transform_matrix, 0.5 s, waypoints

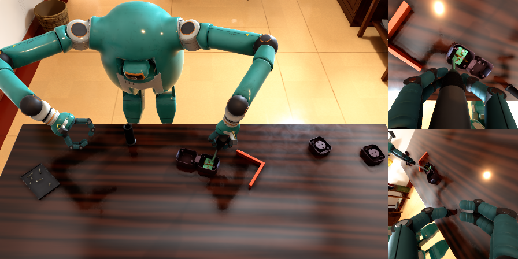R 501 -145 954, 6 69 -72, 60 -60 -53, 20, tips 0 -19 129, 12 18 131, -12 18 130. L 477 353 896, -4 -18 -98, 18 -97 17, 24, tips 0 22 145, 12 -18 145, -12 -21 146. Base. Camera 1258 241 1935, -64 1 -77, 0 100 1
right matrix: 0.799 0.599 0.056 0.501 0.402 -0.601 0.691 -0.145 0.448 -0.529 -0.721 0.954; gripper: 0.020; thumb: 0.000 -0.019 0.129; index: 0.012 0.018 0.131; middle: -0.012 0.018 0.130
left matrix: 0.983 0.178 -0.039 0.477 0.168 -0.968 -0.184 0.353 -0.070 0.174 -0.982 0.896; gripper: 0.024; thumb: 0.000 0.022 0.145; index: 0.012 -0.018 0.145; middle: -0.012 -0.021 0.146
base: 0.000 0.000 0.000

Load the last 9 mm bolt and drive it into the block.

right matrix: 0.799 0.599 0.056 0.501 0.402 -0.601 0.690 -0.145 0.447 -0.529 -0.721 0.954; thumb: 0.000 -0.020 0.130; index: 0.012 0.018 0.130
left matrix: 0.982 0.182 -0.053 0.479 0.143 -0.898 -0.416 0.382 -0.123 0.400 -0.908 0.890; gripper: 0.009; thumb: 0.000 0.003 0.138; index: 0.012 -0.005 0.140; middle: -0.012 -0.007 0.141
